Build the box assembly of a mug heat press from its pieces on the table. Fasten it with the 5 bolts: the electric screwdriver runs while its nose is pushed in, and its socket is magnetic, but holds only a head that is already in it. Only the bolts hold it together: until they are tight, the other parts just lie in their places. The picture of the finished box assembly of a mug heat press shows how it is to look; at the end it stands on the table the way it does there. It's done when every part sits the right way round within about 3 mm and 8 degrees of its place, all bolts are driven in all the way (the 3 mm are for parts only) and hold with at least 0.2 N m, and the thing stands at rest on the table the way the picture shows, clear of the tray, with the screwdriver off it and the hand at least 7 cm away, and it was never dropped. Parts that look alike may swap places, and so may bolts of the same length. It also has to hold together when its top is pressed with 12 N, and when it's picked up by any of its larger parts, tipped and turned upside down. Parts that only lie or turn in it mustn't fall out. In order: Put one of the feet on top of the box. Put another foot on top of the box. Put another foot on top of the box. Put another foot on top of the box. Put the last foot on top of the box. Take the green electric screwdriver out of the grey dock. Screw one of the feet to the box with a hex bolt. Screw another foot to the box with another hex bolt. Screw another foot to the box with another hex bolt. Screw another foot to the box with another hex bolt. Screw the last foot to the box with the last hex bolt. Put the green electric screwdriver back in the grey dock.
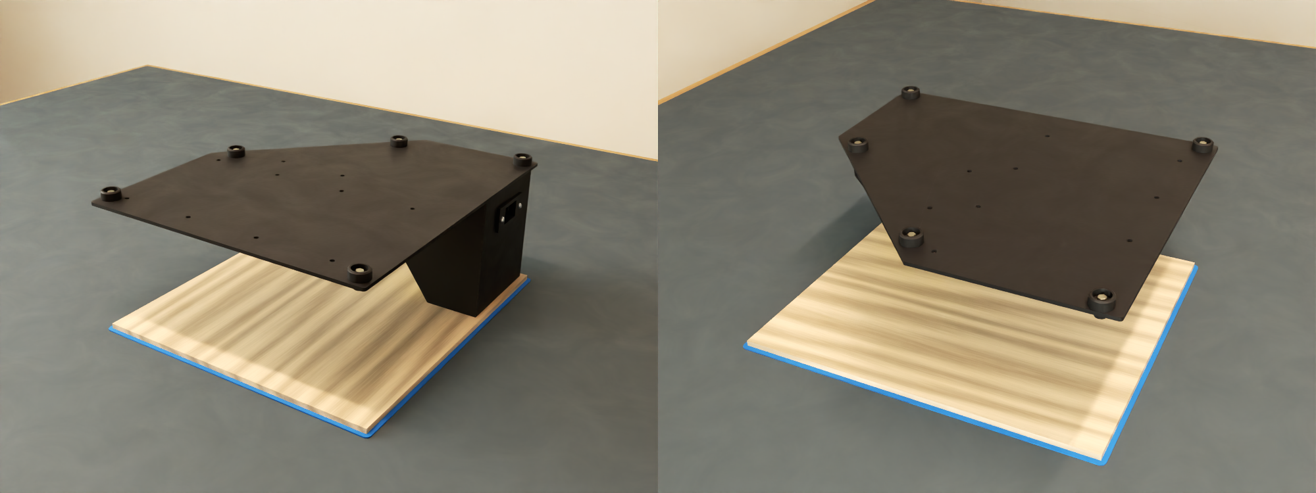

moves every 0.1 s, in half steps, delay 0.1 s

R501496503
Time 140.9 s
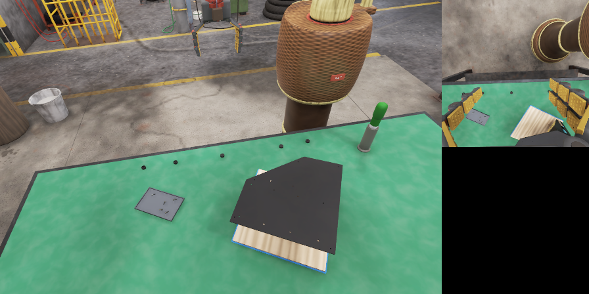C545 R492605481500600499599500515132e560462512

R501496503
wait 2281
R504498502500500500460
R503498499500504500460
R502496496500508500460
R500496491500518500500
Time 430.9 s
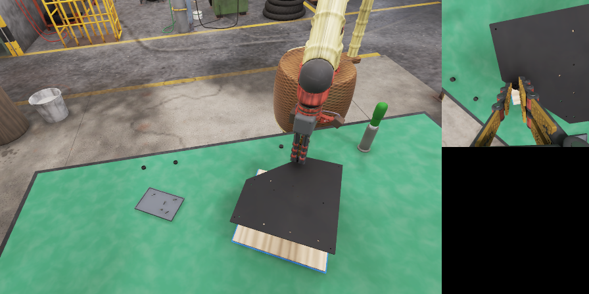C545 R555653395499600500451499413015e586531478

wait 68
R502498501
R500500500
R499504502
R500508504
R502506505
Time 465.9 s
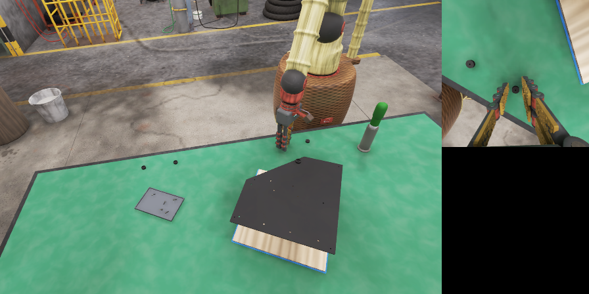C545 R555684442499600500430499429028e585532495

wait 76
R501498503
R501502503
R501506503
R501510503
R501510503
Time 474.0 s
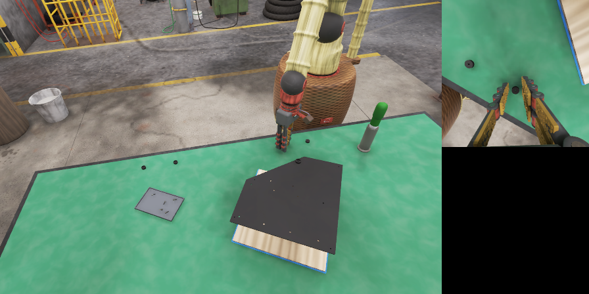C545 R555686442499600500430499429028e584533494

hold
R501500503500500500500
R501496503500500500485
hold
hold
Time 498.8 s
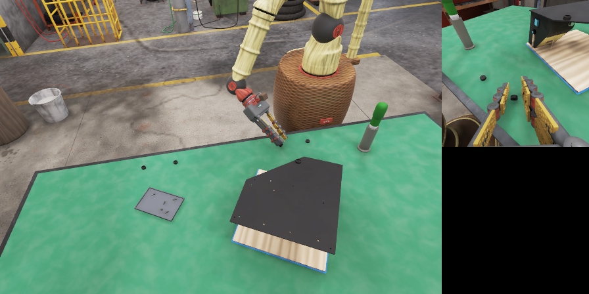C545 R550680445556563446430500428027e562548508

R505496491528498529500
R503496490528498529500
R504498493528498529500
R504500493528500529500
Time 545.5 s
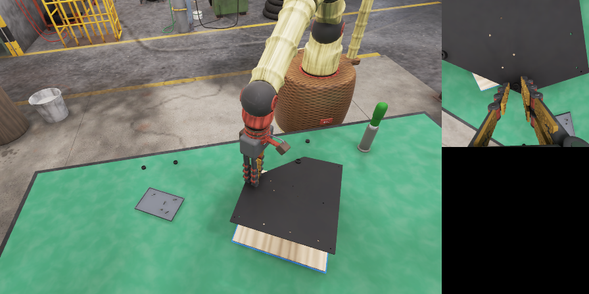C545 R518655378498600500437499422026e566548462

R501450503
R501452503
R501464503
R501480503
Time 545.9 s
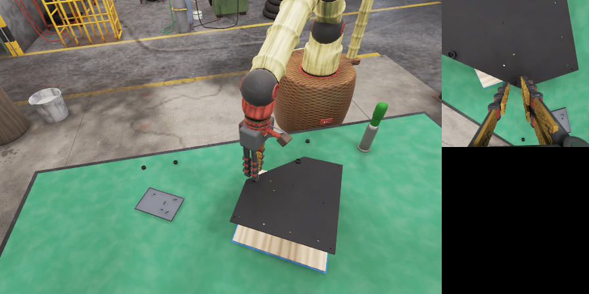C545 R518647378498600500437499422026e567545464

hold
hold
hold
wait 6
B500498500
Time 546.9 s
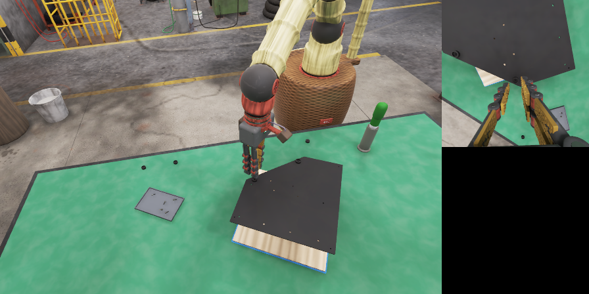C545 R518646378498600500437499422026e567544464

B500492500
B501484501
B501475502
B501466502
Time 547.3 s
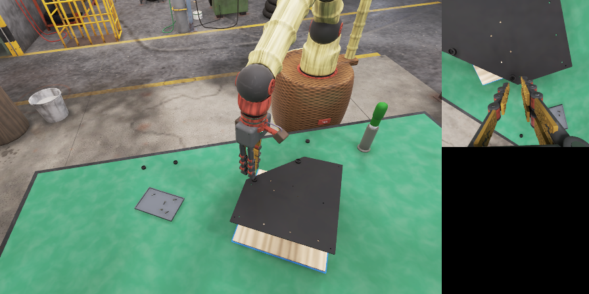C545 R513645377498600500438499422026e561545463

B501458502
B502452503
B502446503
B502441503
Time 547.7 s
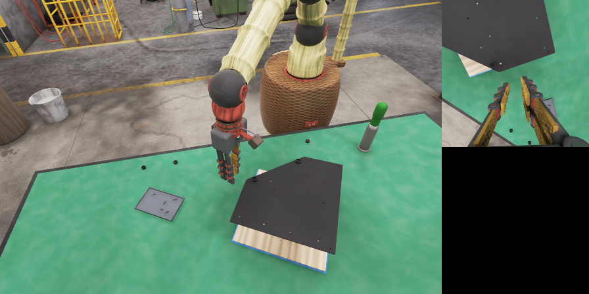C545 R496646373498600500438499421026e543545459

B502436503
B502433504
B503431504
B503430504
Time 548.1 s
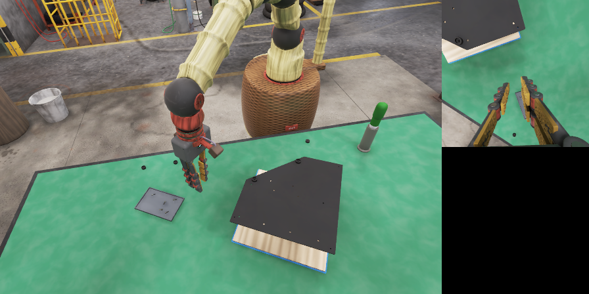C545 R471646367498600500439499421026e518545453

B503430504
B502431504
B502433503
B502437503
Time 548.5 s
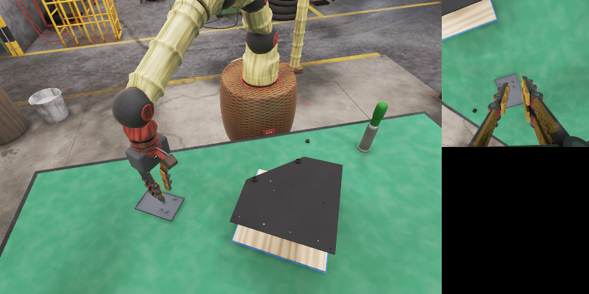C545 R445646360498600500440499420026e492544447

B502442503
B502447503
B502454503
B501461502
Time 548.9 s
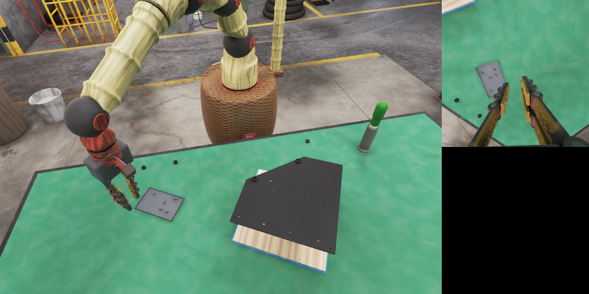C545 R426646354498600500440499420026e472544442

B501469502
B501477501
B501486501
B500494500
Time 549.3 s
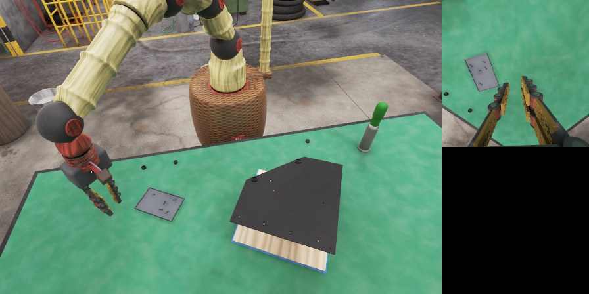C545 R416646352499600500441499419026e462544440

hold
hold
hold
hold
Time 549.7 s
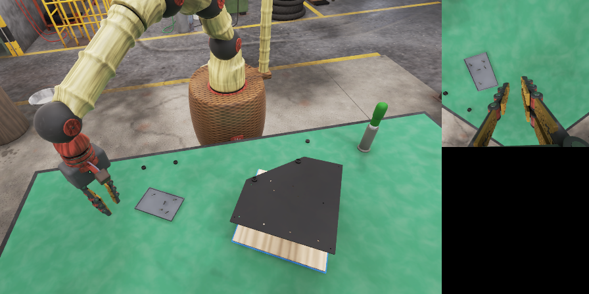C545 R416645352498600500441499419026e462544440

hold
hold
hold
hold
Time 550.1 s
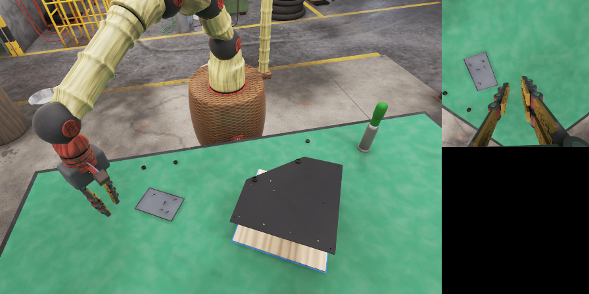C545 R416645352498600500441499419026e462544440

hold
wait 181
R502498508500498500505
R502500517500496500500
R500506534500492500500
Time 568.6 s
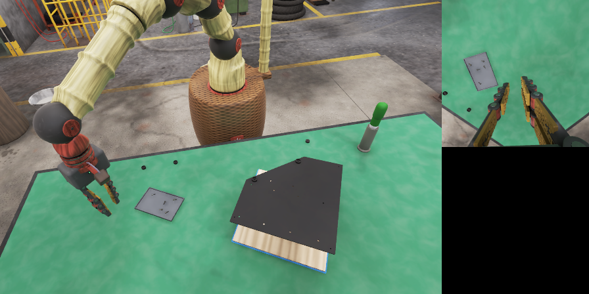C545 R416646352498600500441499419026e462544440

R497514555500486500500
R496522575500480500505
R497526589500476500497
R499530598500474500500
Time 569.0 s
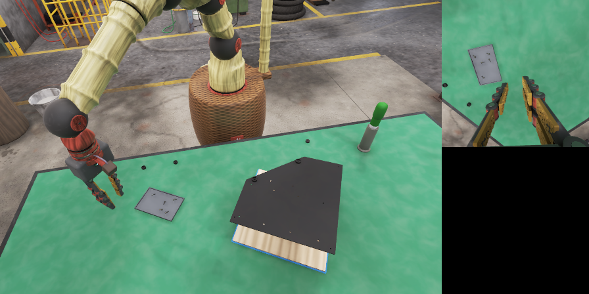C545 R415650364498600500451499413031e462538448

R501536603500472500500
R501538603500472500500
R499540602502474501500
R499542598502474501500
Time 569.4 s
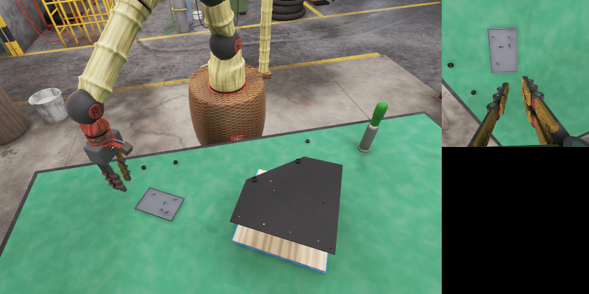C545 R415658384498600499468498405029e463533459

R498546595503474499500
R498546592503474499500
R495546593502474501500
R495548593500474500500
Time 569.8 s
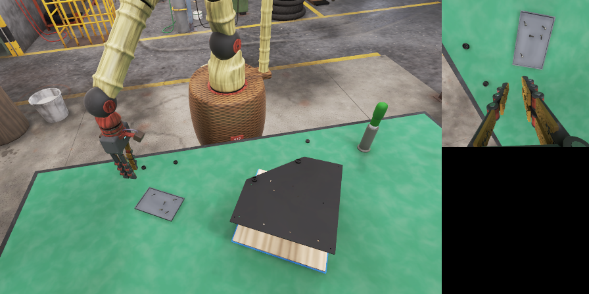C545 R414668403498600500486499401028e463532466

R499550590500476500500
R498550579502480501500
R499546561502484501500
R499536540502490501500
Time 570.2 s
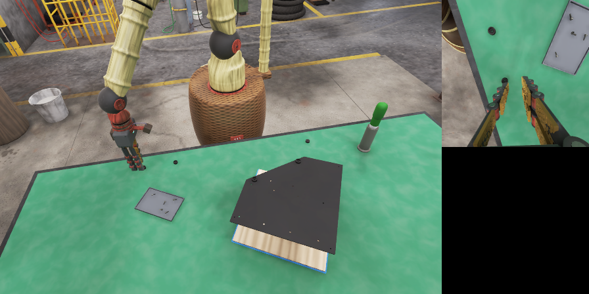C545 R413679420498600499502499400028e460533471

R500522521
R501510510500498500500
hold
R501498503
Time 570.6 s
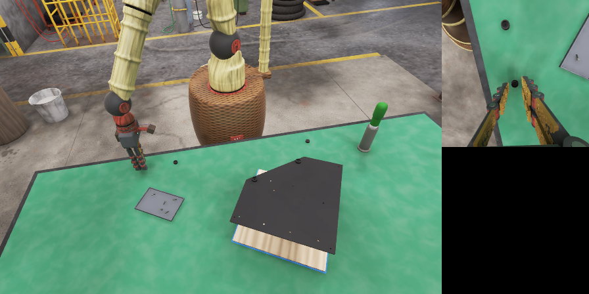C545 R412684424498600499506500400028e459535471

hold
hold
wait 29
R501498503
R501502503
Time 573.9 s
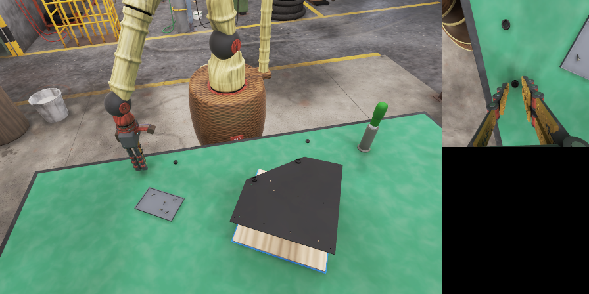C545 R412684424498600500506500400028e459535471

R501506503
R501510503
R501510503
R503508504
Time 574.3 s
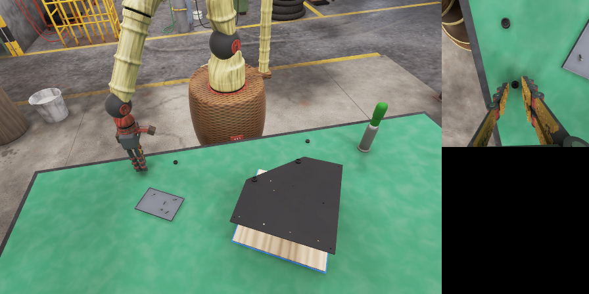C545 R412686424499600500506500400028e458536470

R501502503
hold
R501496503499500502484
hold
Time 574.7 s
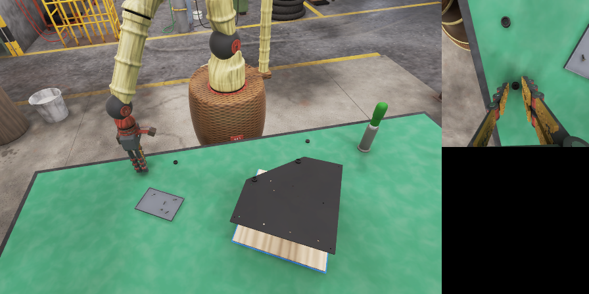C545 R412687424498600499506500400028e458536470

R502496501500500500500
hold
hold
hold
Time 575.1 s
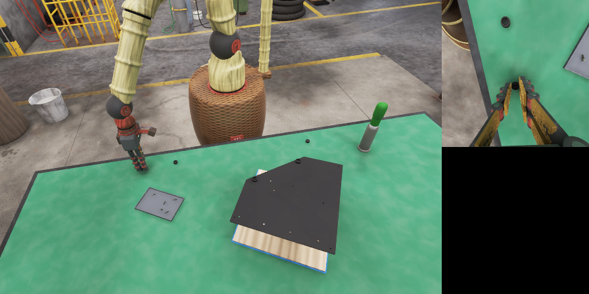C545 R412687424498600500506500400016e458536469

hold
hold
R501498503500500500495
hold
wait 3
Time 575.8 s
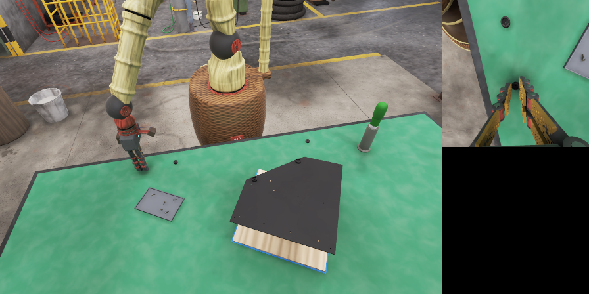C545 R412687424498600500506500400015e458536469

hold
hold
hold
hold
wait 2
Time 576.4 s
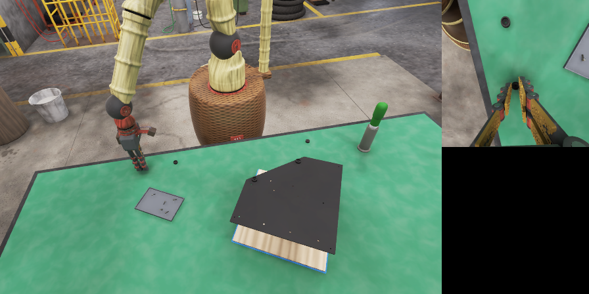C545 R412687424498600500506500400015e458536469

hold
hold
hold
hold
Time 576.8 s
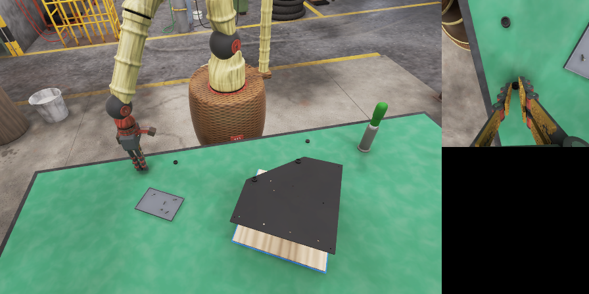C545 R412687424498600500506500400015e458536469

hold
hold
hold
hold
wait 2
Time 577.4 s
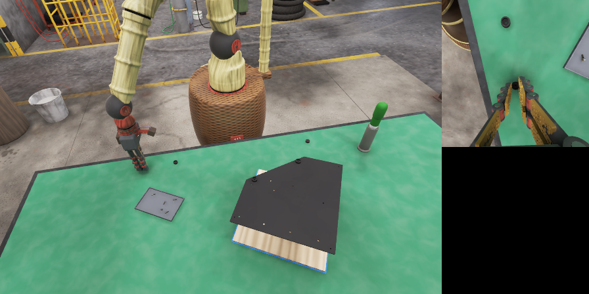C545 R412687424498600500506500400015e458536469

hold
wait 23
R501496503
R503488504
R507478499
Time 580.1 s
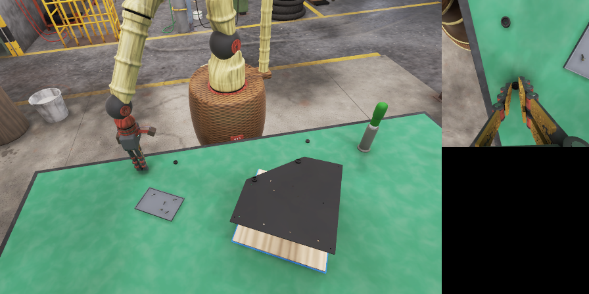C545 R412686424498600500506500400013e458536470

R515470490500500500503
R529460477
R497504505
hold
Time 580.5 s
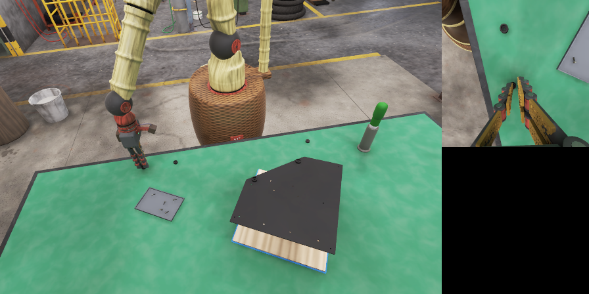C545 R416680421498600500506500400013e461533470

hold
R497494501
hold
hold
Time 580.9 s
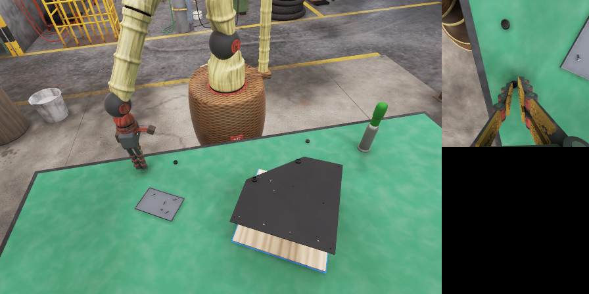C545 R413684424499600500506500400012e459535470

hold
hold
hold
hold
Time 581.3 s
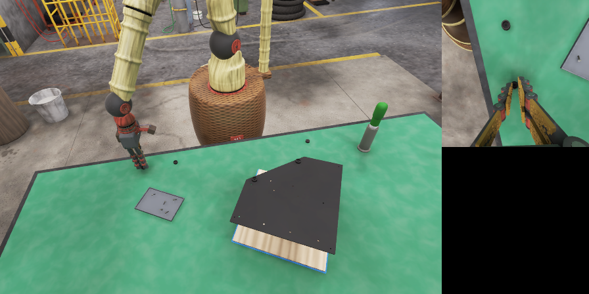C545 R413684424498600500506500400012e459535470

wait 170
R502496501500500500516
hold
hold
hold
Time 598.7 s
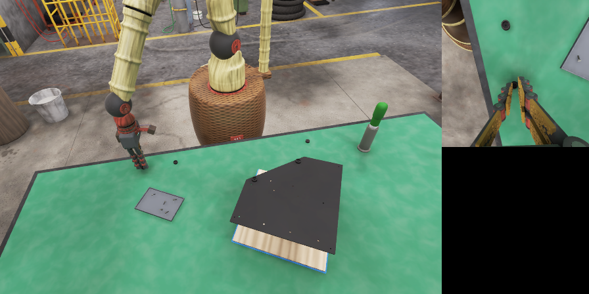C545 R413684424498600500506500400013e459535470

hold
hold
R501498503
R500500504
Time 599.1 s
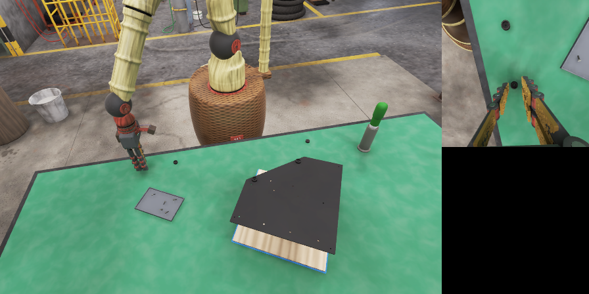C545 R413684424498600500506500400028e459535470

R499502506
R499506506
R498510504
R501510503
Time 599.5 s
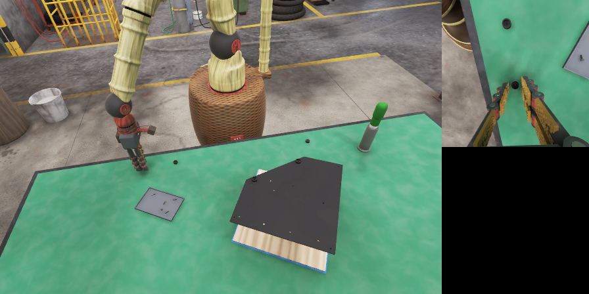C545 R412686424499600500506500400028e458536470

R502506501
R502502501
hold
hold
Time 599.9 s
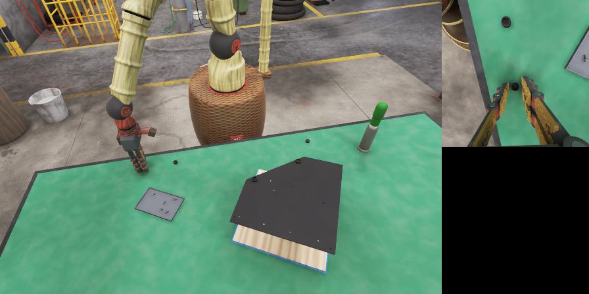C545 R412688424499600500506500400028e457537469

R501496503499500502484
hold
hold
hold
hold
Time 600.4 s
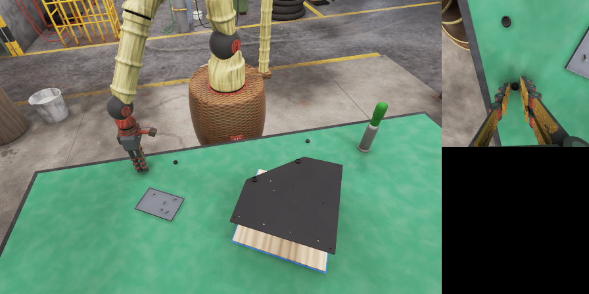C545 R412687424498600500506500400016e458536469

hold
hold
R501496503500500500495
hold
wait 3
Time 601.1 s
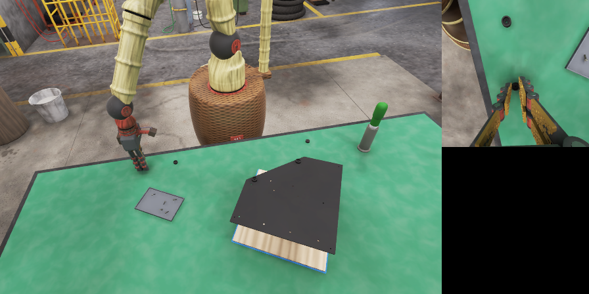C545 R412687424498600500506500400016e458536469

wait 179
R502496501
R502490501
R504482500
R511470492
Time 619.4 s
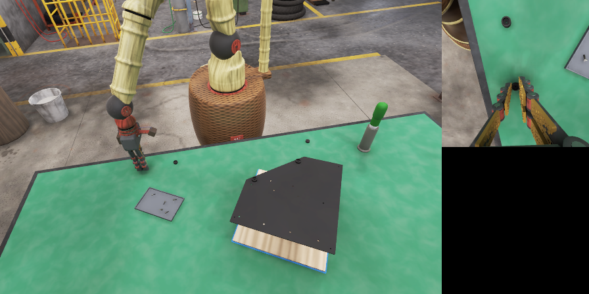C545 R413686424498600500506500400015e458536470

R524464481
R541458466
R554458454
R566458445
